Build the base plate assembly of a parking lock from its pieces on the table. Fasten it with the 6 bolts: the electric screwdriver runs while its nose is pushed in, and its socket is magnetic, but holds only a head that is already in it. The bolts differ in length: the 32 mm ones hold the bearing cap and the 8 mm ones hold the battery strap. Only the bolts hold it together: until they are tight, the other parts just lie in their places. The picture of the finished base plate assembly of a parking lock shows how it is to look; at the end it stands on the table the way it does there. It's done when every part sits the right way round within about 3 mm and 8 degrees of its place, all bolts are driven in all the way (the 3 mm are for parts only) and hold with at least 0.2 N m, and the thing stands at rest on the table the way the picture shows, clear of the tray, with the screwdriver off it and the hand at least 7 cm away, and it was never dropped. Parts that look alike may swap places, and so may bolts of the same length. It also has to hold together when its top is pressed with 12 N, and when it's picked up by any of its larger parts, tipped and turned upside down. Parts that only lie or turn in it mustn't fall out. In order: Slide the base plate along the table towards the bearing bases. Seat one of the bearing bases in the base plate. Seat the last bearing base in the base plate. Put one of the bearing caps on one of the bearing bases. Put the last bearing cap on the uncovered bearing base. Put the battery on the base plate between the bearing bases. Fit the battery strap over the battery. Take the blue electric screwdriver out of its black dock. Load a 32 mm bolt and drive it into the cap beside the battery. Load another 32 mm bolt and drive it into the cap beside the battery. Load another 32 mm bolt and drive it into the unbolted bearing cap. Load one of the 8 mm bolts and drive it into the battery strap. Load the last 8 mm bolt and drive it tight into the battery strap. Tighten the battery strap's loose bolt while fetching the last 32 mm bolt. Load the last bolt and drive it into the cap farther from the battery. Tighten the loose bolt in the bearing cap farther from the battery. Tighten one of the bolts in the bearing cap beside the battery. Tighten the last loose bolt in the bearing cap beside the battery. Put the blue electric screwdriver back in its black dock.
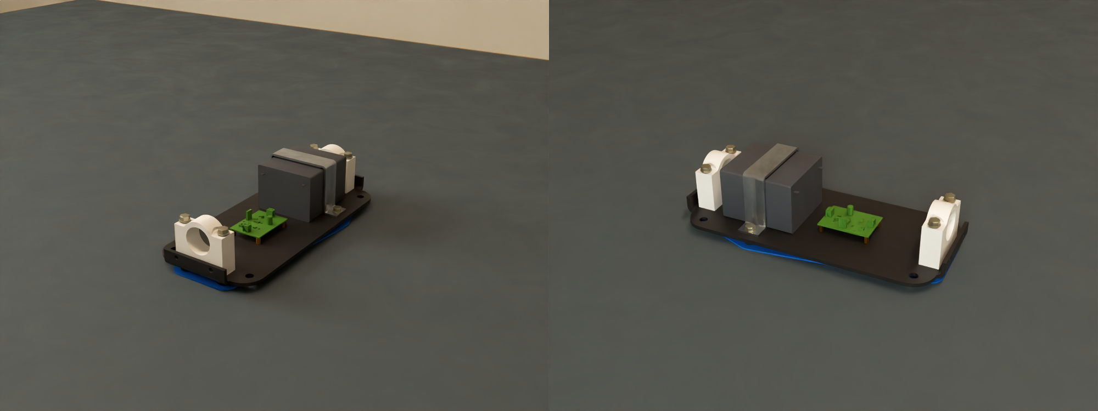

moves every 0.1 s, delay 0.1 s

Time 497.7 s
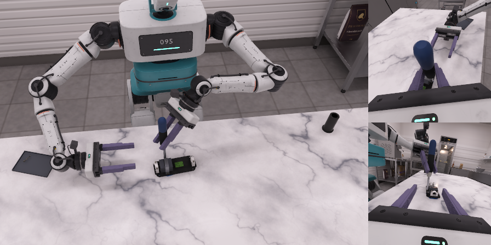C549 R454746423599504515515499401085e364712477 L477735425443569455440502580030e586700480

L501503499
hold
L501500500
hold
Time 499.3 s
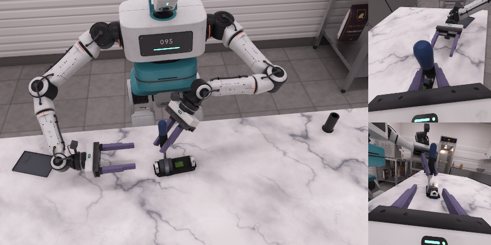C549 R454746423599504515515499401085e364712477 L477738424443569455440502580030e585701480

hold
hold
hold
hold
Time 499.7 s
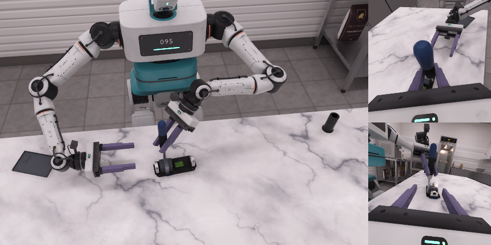C549 R454746423599504515515499401085e364712477 L477738424443569455440502580030e585701480

hold
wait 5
R500500500500500500460
R496500500502500502460 L500503500
R491500501505500504460 L499506500
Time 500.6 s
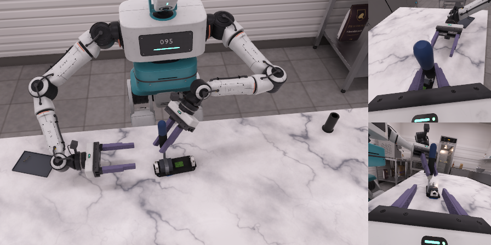C549 R454746423599504515515499401085e364712477 L477738425443569455440502580030e585701480

R480501501510501509500 L500506500
R467503501516502516460 L500504499
R457503502521505521460 L500504499
R451504503525507524466 L499504500
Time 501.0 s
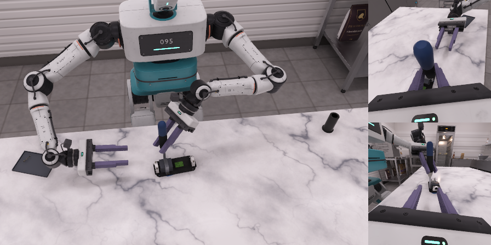C549 R445747424598516514512517402045e360706479 L477739424443569455440502580030e585702480

R448504504526509525500
R448503505525511525500
R448504505523514524500 L499504500
R447505504522516524500 L499504499
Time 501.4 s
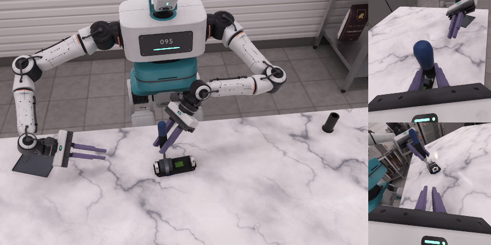C549 R420748426586549512481554418011e350691488 L477739424443569455440502580030e585702480

R447505503521518524500
R448505503520520525500
R449505504519522524500 L500502500
R449504504517523524500 L500499500
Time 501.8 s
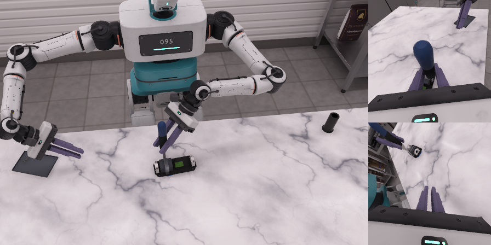C549 R397750427566574509439561449011e347685495 L477739424444569455440502580030e585702480

R448504503514524524500 L500499500
R447504502512526523500
R447503503510528523500
R449503503507528523500
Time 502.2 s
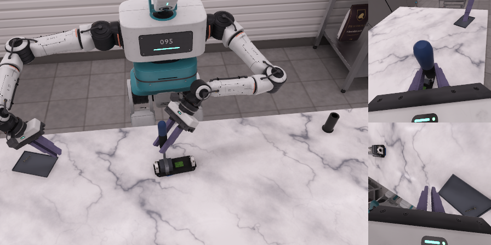C549 R376752429543590506411543485011e346683499 L477738424443569455440502580030e585701480

R450504503505528522500
R451505503503528521500
R459507503501524517500
R469510503500518513500
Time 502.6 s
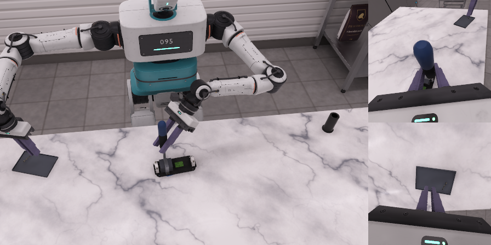C549 R354753430513599502405512529011e345680503 L477738424443569455440502580030e585701480

R481510502499511508500
R492507501499505504500
R498504501
hold
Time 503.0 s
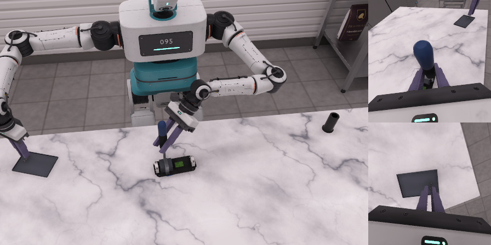C549 R345757431500600500411500546011e344680506 L477738424443569455440502580030e585701480

hold
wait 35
R500501500 L500502500
R499503500 L499506500
R499507499 L499508500
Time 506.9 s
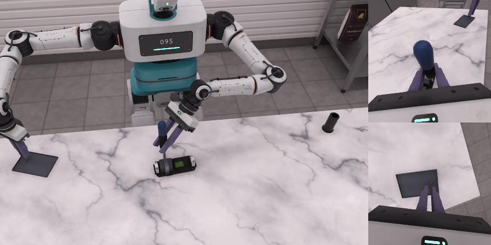C549 R345758431500600500411500546011e344680506 L477739424443569455440502580030e585702480

R499511499
R499512499501500500500
R499512499 L499505499
R500510499
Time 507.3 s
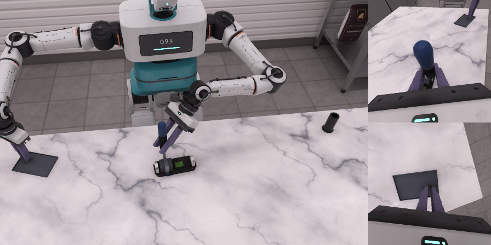C549 R344763431500600501411499546011e345681504 L477740424443569455440502580030e585702480

R500505500 L499505500
R500502500
hold
hold
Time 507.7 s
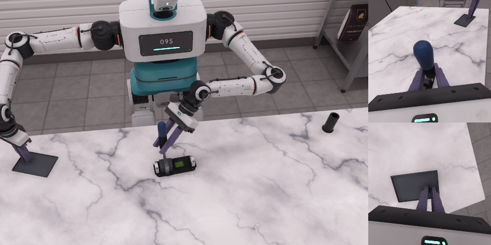C549 R344764431500600501411499546011e345681504 L477740424444569455440502580030e585702480

hold
hold
R500500500500501500489
hold
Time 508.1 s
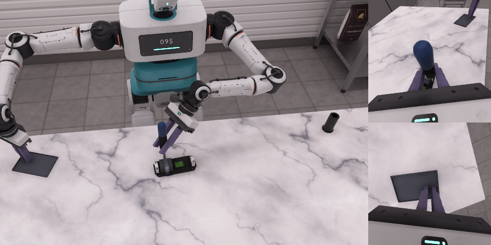C549 R344764431500600501411499546011e345681504 L477740424444569455439502579030e585702480

hold
hold
hold
hold
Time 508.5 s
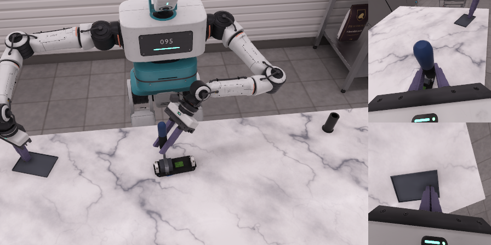C549 R344764431500600501412499547002e345681504 L477740424444569455440502580030e585702480

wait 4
L499503500
L498488503
L497469506
L497469507
L499484503
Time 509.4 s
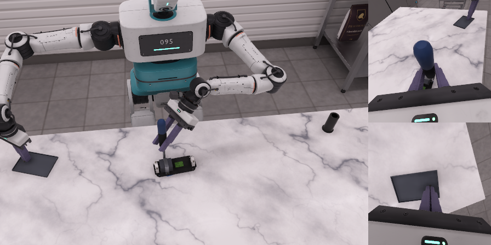C549 R344764431500600501412499547002e345681504 L476732426443569455440502580030e585698478

hold
hold
hold
hold
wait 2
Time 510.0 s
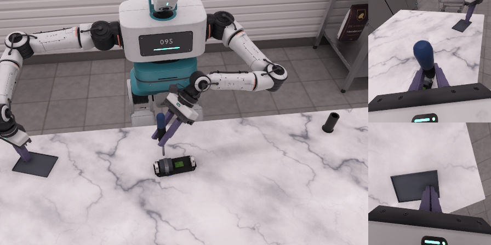C549 R344764431500600501412499547002e345681504 L476730426443569455440502580030e585698478

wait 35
R499500500 L500499500500501500500
R499497500 L500496499500502500500
R501492500500499499500 L500492497501503499500
R503484500500498499500 L501488491502509498500
R507479500500496497500 L502486484503517498500
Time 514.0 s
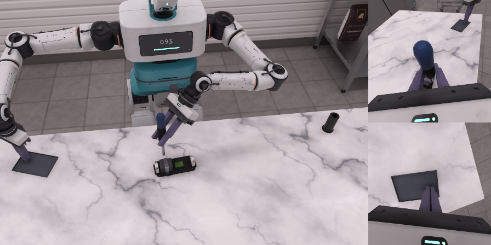C549 R344762431500600501411500546002e345681504 L476729426442570458442502581030e585697478

R517480499501490493500 L504491478503523499500
R528483499501484489500 L505498476502526500500
R537488499499478484500 L505508479501524502500
R544492500498474481500 L505518483501520503500
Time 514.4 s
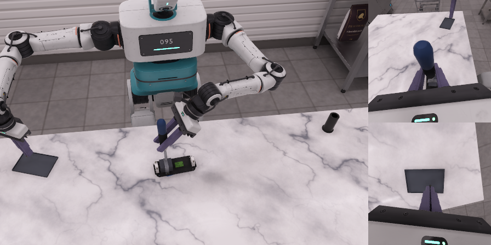C549 R354753431512599502405511529002e345680504 L478726415433572485476498597030e578695473

R547495499496472479500 L504523489500513503500
R548496497494472478500 L502522494499506502500
R549496496491473478500 L501516498499502500500
R549495496489474478500 L501509500
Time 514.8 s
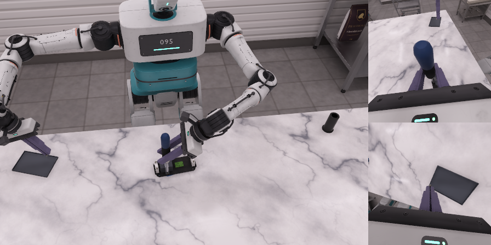C549 R374751430541591507410542486002e346682499 L479736411428570497492496600030e573701472

R549496497488476478500
R549496497486477477500
R550496496483478477500
R551497495482479477500
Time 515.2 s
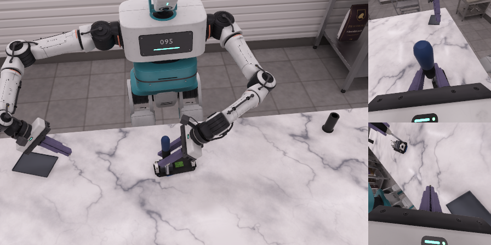C549 R394749428564576510436560452002e347685495 L479737411429570497493497600030e573701472

R553498495481481477500
R553498495479483477500e508513485
R553496496478485476500
R553495495477487476500 L500499500
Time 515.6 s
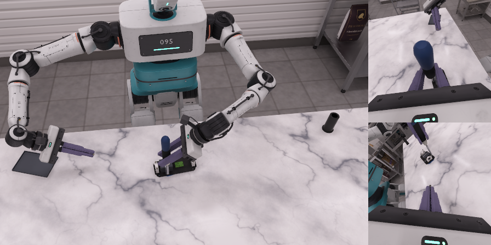C549 R417749426583554513476556421002e350691489 L479737411429570497493497600030e573701472

R553497495476490476500
R553497495475492476500
R549497496477494478500
R543497496479496481500
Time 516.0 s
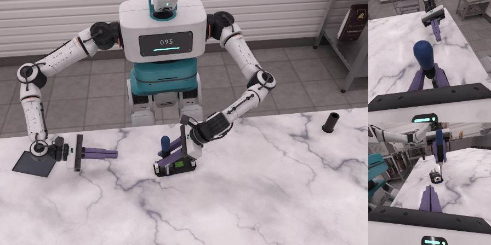C549 R443747424597521514510522403002e359706480 L479737411429570497493497600030e573701472

R530497497485498487500
R517498498492499493500
R507499499496500497500
hold
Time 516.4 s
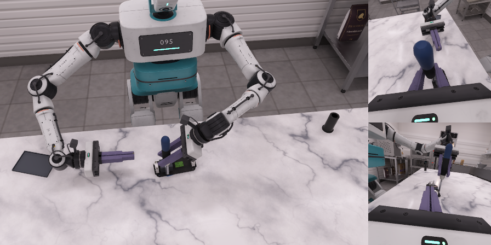C549 R455746423599507515515501401002e364713477 L479737411429570497493497600030e573701472

hold
hold
hold
hold
R500500500
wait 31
L501499501
L501500502
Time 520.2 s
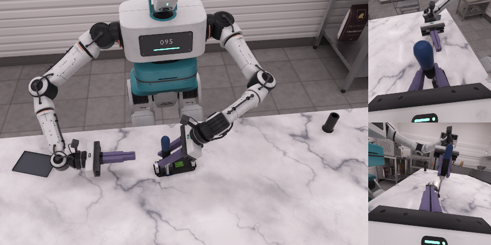C549 R455746423599507514515500401002e364713477 L479737411429570497493497600030e573701472

L500500502
L500499502
L500499502
hold
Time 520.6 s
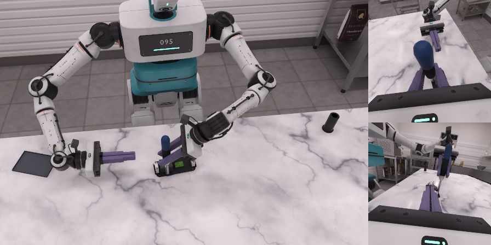C549 R455746423599507514515500401002e364713477 L479738412429570497493497600030e574701472

L500499501
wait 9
L500499500
hold
hold
hold
hold
L500499499
hold
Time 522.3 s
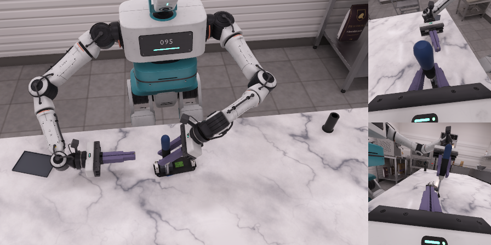C549 R455746423599507514515500401002e364713477 L479738413429570497493497600030e574701472

L500499500
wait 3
L500500500
L500502500
L500503500
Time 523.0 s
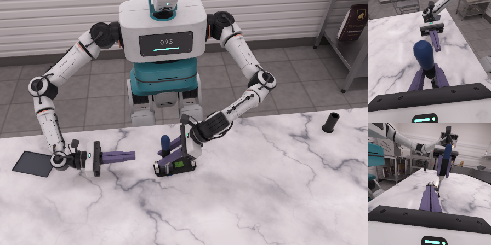C549 R455746423599507514515500401002e364713477 L479738412429570497493497600030e574702472

L500504500
L500504500
L500506499
L500506499
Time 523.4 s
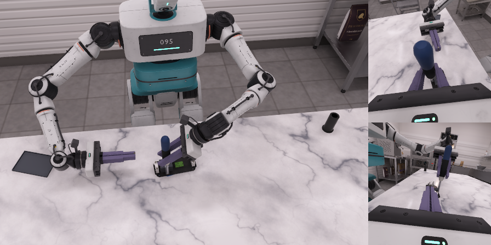C549 R455746423599507514515500401002e364712477 L479739412429570497493497600030e574702472

hold
hold
L500505499
hold
